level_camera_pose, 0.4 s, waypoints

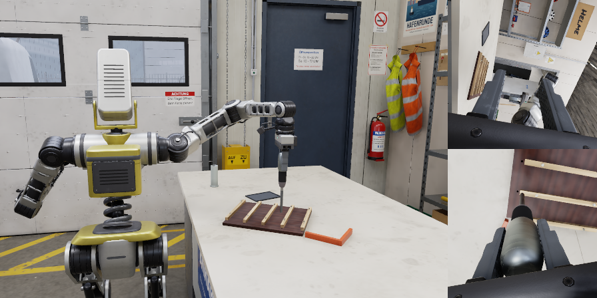R 218 294 1288, -1 100 0, -4 0 100, 35. L -538 330 1659, 98 0 19, 0 -100 0, 40. Base. Camera 1301, 0 17 98, 100 0 0
R555573572499600500496500600035 L365582665598500519500400500040 B500500500

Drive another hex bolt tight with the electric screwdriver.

R559577584500600500497500600025 B501500500
